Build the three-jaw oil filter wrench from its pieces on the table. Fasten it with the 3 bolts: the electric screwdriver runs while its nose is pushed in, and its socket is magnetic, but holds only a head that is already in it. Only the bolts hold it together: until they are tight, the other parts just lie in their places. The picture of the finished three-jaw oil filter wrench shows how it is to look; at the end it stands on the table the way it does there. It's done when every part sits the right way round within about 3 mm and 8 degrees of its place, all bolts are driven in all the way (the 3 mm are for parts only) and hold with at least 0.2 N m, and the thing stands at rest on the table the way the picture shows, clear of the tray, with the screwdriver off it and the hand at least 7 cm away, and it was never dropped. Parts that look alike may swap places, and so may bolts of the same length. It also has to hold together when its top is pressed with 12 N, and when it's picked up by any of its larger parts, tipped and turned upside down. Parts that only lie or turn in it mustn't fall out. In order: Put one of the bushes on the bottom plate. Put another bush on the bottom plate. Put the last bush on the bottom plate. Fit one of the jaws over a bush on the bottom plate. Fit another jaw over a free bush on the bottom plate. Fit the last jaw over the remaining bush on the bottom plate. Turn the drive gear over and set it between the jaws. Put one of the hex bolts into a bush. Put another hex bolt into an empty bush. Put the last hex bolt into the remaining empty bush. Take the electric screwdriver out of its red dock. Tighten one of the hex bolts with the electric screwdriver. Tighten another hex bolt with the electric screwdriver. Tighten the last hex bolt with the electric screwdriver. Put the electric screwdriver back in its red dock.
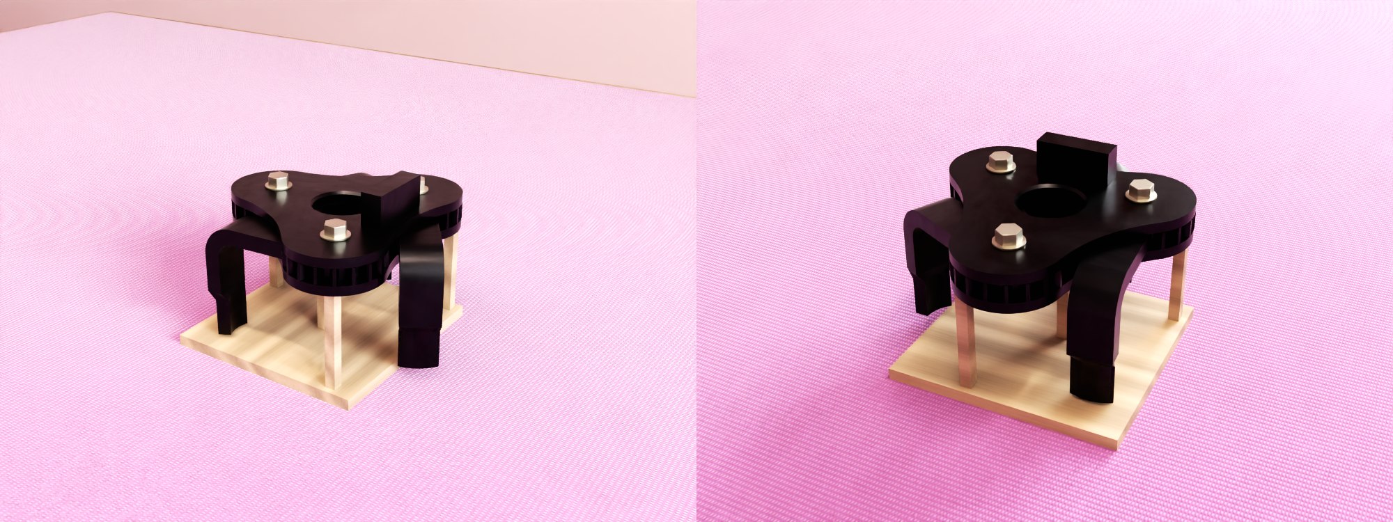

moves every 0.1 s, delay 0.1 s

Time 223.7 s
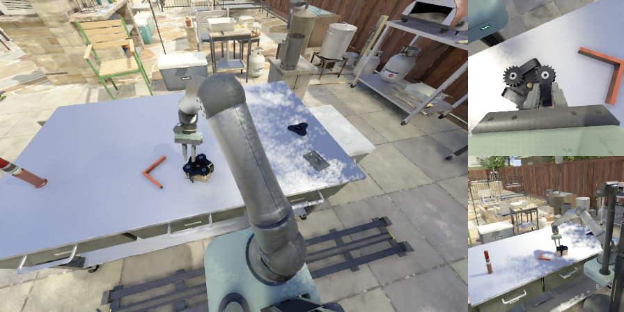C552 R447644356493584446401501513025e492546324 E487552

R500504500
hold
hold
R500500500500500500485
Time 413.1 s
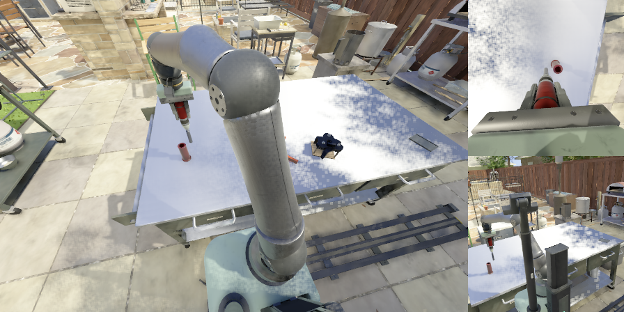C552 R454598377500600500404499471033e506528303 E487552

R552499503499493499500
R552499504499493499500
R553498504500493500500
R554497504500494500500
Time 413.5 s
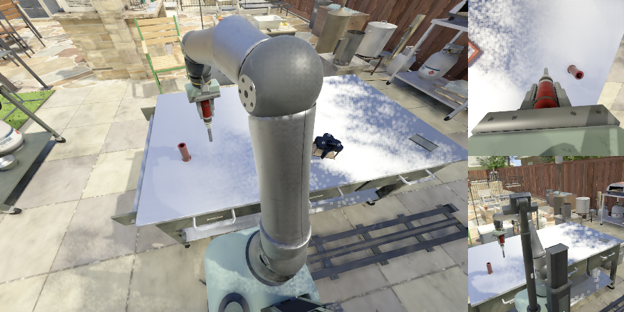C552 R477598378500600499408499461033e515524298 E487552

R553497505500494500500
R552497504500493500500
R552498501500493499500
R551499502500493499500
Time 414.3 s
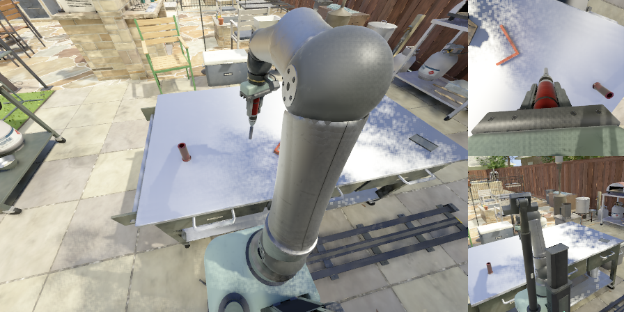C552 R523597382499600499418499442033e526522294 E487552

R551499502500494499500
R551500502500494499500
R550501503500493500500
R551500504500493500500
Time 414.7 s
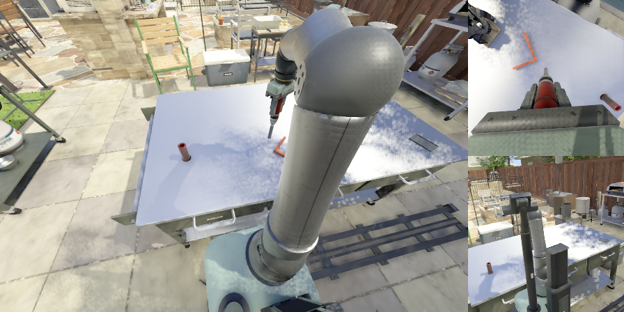C552 R546598384499600499425499434033e531522296 E487552

R552499505501493500500
R552499505501493500500
R550500504500494500500
R550499504500494499500
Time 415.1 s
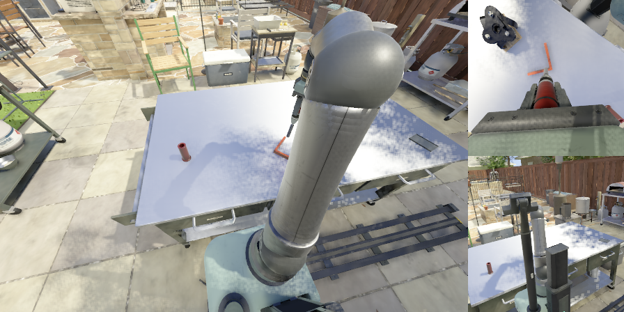C552 R569598386499600499432499427033e537525303 E487552

R553499504500493499500
R553499504500493500500
R550499503500494500500
R547500502501494499500
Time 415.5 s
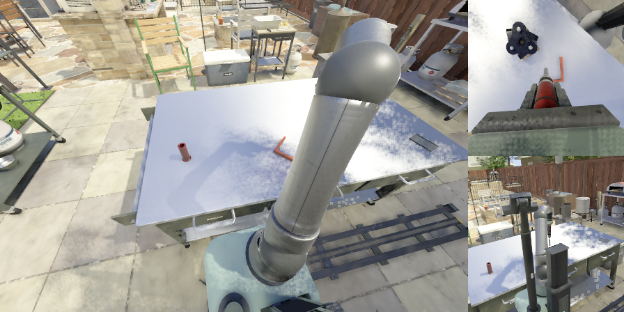C552 R592598388499600499440499420033e546530311 E487552

R543502501500494499500
R534507501500496500500
R523511501500497500500
R512511500
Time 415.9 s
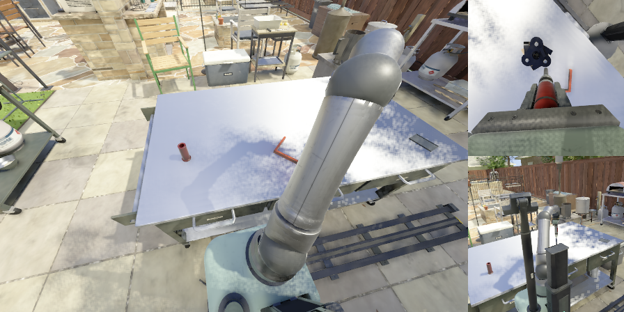C552 R607601388499600499446499416033e553535316 E487552

R504508500
R500504500
R499501500
hold
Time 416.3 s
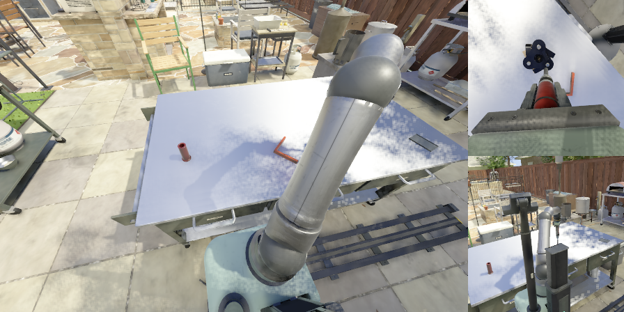C552 R608604388500600499446499416033e554536317 E487552

hold
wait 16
R500498500
R500495500
R500493499
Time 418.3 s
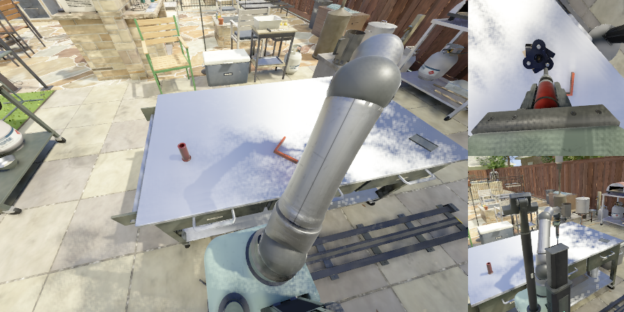C552 R608603388500600499446499416033e554536317 E487552

R500493497
R499496496501500500500
R499500496
R498503497
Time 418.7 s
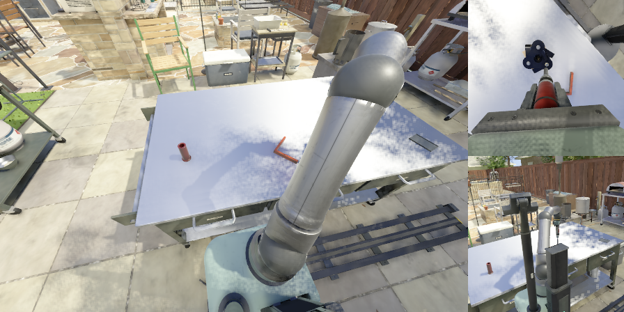C552 R608602387500600500446500416033e553534315 E487552

R498504498
R499503499
hold
R500499500500500501500
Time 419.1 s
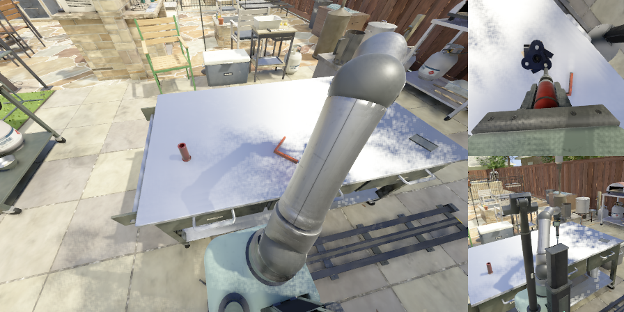C552 R607604386500600500446500416033e553534315 E487552

hold
hold
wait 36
R501501499
R503502498
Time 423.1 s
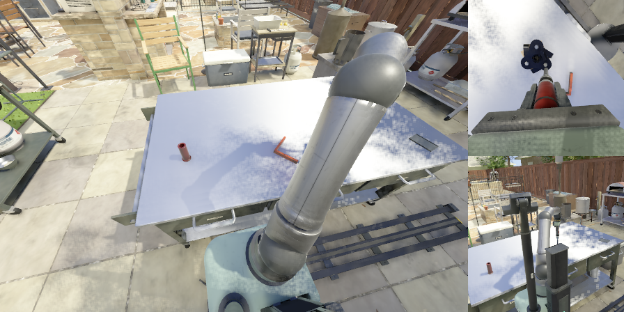C552 R608604386499600500446499416033e554534315 E487552

R505503497
R507504496
R506503497
R503503498
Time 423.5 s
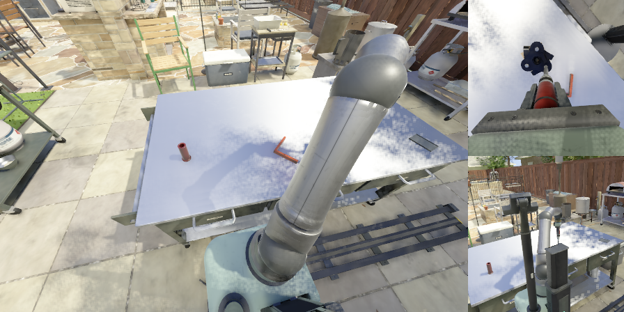C552 R610606385499600500446499416033e555535315 E487552

hold
R500501500
hold
R500500500
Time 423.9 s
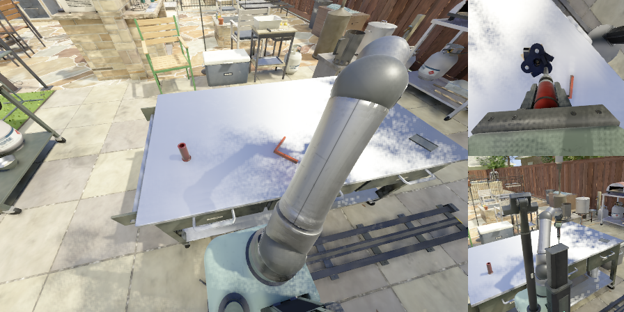C552 R610607385499600500446499416033e555535315 E487552

hold
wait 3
R500503500
R500504500
R499505500
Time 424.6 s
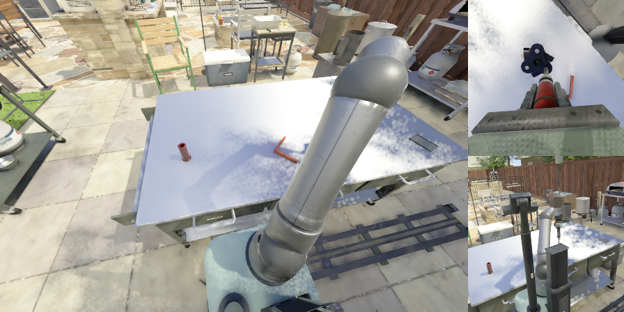C552 R611607385499600500446499416033e555535315 E487552

R499505500
R499505500
R500503500
R499504500
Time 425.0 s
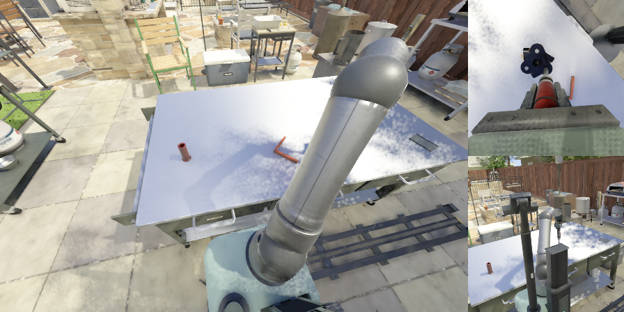C552 R610608385499600500446500416033e555535315 E487552

R500505500
hold
R500505500
hold
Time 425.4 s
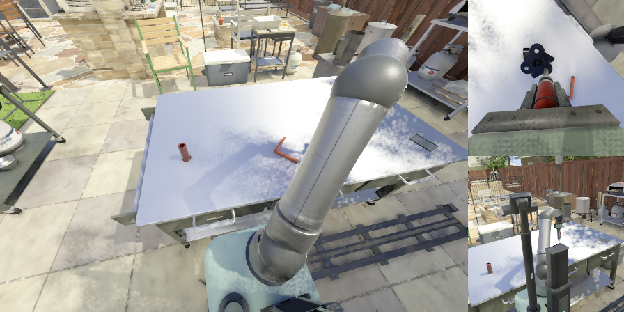C552 R611609385499600500446500416033e555535315 E487552

R499505500
R499506500
hold
hold
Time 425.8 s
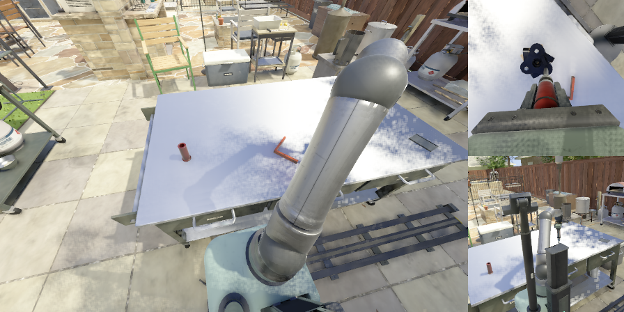C552 R610609385499600500446500416033e555535315 E487552

R500505500
R500506500
hold
hold
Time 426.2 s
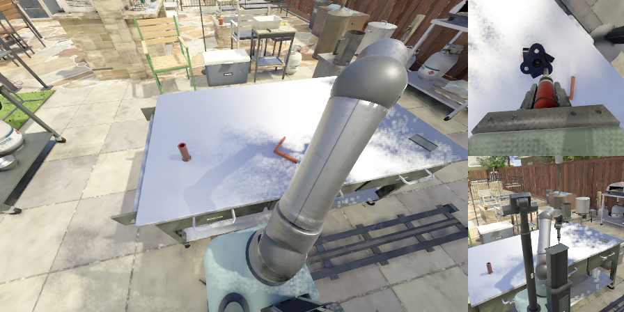C552 R611610385499600500446500416033e555535316 E487552

R500506500
hold
R500506500
hold
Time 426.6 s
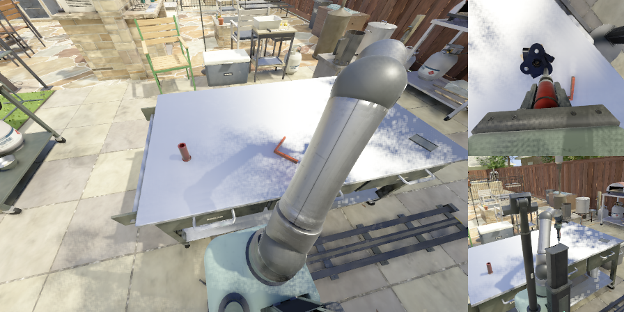C552 R611610385499600500446500416033e555535316 E487552

R499506500
hold
R500506500
hold
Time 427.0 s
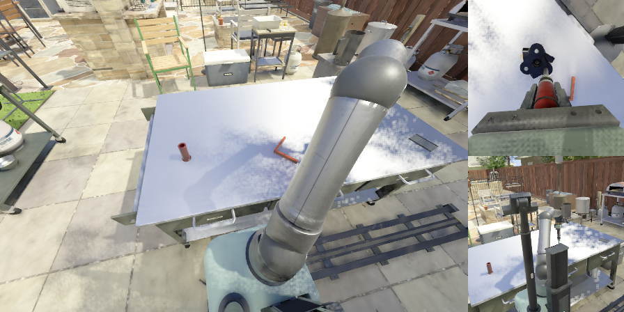C552 R610610385499600500446500416033e555535316 E487552

hold
hold
hold
Re510499493
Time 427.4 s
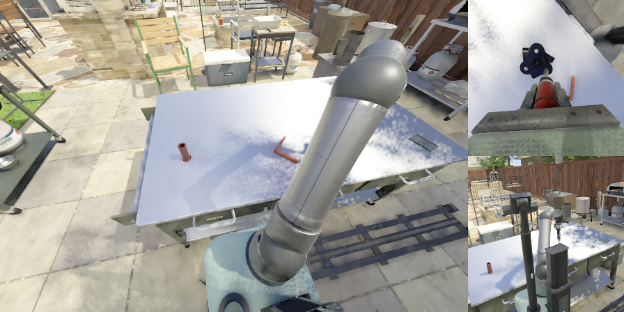C552 R610611385499600500447500415033e555535316 E487552

R500505500
hold
R500506500
R500507500
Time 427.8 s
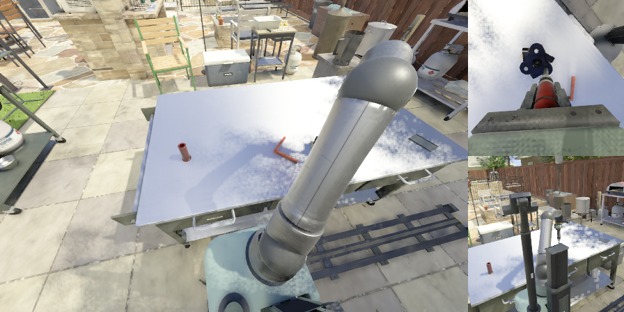C552 R610611385499600500446500416033e557535314 E487552

hold
R500506500
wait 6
R500505500
R500504500
R500501501
R500496501
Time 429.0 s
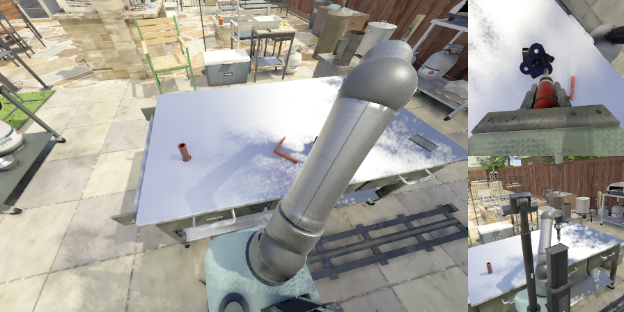C552 R610610385499600500446499416033e557535314 E487552

R501492501
R502487501
R507482500
R513484498
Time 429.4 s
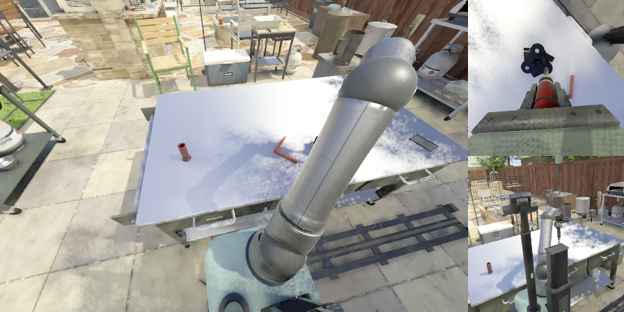C552 R612605385499600500446499416033e558535314 E487552

R521490496
R526496495
R525500495
R520502497
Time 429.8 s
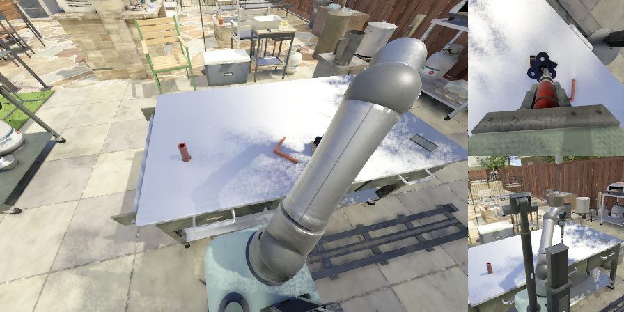C552 R622603384499600500446499416033e563538315 E487552

R512503498
R506503498
hold
hold
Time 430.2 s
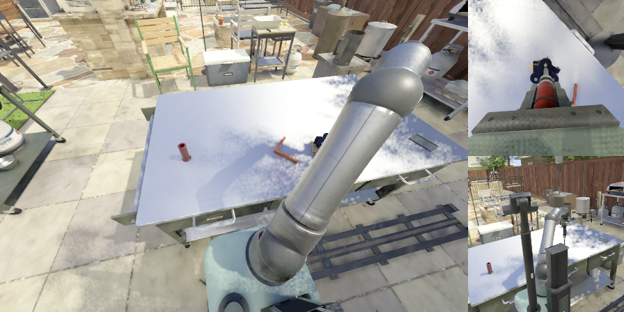C552 R626605383499600500446499416033e565540316 E487552

hold
R500499500
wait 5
R502501499
R504502498
R506503496
R506503496
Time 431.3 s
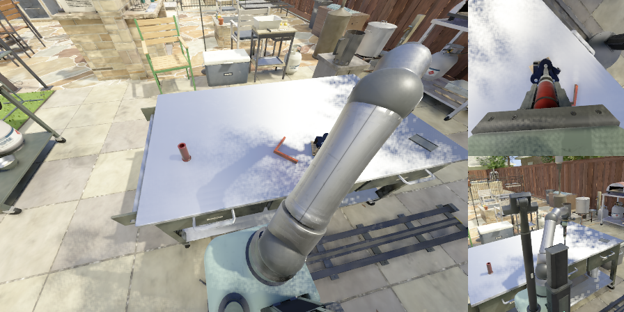C552 R627605382499600500446499416033e566540316 E487552

R504504497
R501503499
R500503500
R500504500
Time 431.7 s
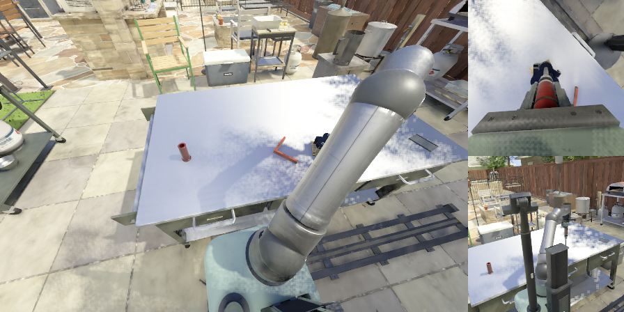C552 R628607381499600500446499416033e567540316 E487552

hold
hold
hold
hold
Re503500497
